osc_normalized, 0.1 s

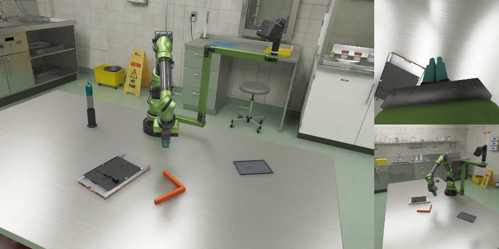R 286 175 111, -33 -14 -93, -40 91 0, 6. Camera 1200 601 703, -84 -31 -44, -38 92 7

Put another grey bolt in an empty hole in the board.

[0.049, -0.127, -0.007, 0.033, -0.044, 0.060, 0.91]
